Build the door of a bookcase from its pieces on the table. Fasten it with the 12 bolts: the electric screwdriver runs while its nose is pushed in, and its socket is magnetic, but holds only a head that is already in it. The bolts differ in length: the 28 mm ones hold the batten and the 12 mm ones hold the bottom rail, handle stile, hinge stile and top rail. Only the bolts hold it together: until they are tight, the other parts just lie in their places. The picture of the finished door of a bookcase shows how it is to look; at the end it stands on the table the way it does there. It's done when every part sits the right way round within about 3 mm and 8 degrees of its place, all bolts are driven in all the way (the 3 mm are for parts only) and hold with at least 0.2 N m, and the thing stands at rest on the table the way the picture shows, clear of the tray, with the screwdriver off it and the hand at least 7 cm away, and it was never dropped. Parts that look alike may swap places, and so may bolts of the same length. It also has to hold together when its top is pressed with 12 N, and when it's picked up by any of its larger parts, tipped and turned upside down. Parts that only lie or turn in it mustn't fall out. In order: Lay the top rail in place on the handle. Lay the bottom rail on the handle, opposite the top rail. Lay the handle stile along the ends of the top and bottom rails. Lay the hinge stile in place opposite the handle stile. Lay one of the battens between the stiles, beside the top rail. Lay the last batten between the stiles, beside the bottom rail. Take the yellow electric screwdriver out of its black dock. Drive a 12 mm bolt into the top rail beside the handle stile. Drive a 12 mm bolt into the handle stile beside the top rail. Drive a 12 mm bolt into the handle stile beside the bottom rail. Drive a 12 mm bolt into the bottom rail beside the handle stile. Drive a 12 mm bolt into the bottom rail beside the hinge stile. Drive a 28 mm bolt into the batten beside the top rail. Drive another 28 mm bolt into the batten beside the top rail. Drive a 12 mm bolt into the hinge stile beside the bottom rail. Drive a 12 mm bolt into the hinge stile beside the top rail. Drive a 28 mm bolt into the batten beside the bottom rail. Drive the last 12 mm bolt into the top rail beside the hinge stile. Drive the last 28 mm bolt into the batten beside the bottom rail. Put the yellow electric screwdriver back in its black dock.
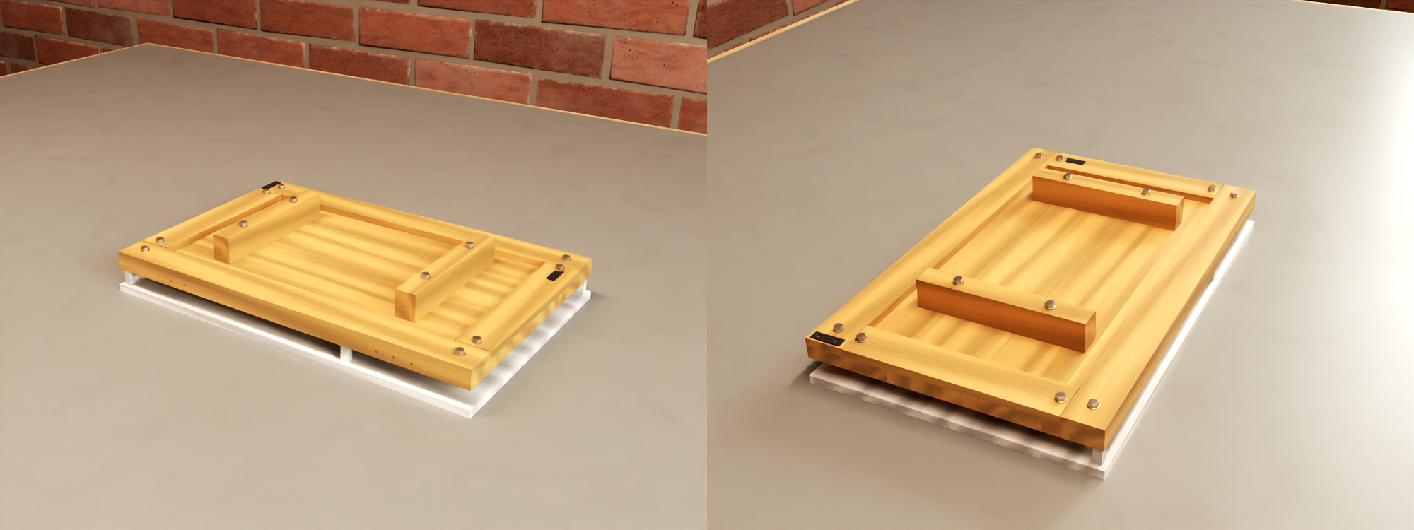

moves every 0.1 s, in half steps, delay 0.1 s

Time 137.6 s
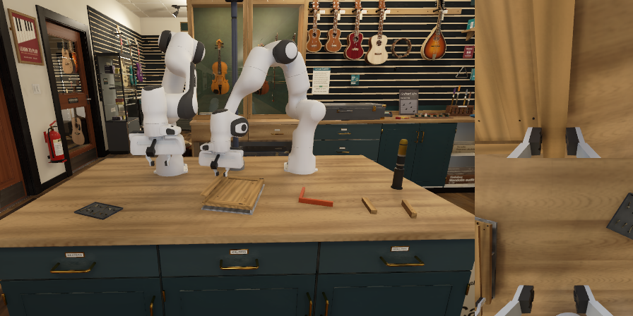C515 R427576498500600500400500500043e437458594 L483606539501600500403501526025e547469583

L500522500
L500510500
hold
hold
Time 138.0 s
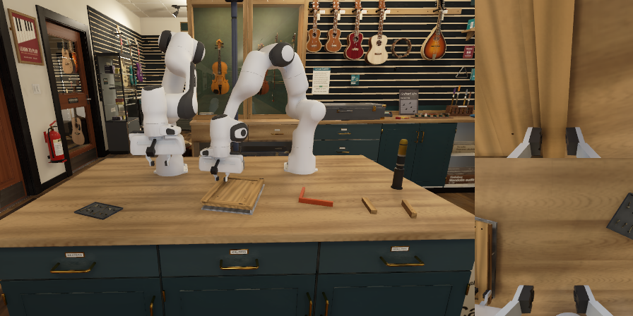C515 R427576498500600500400500500043e437458594 L483608539500600499403500526025e545470582

hold
hold
R498500501
hold
R500500500
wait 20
L501506502
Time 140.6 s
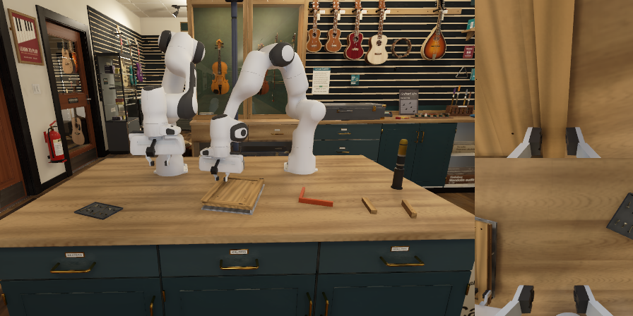C515 R427576498500600500400500500043e437458594 L483608539500600499403500526025e545470582

L502510506
L504510505
L503504503498500501500
L503504501
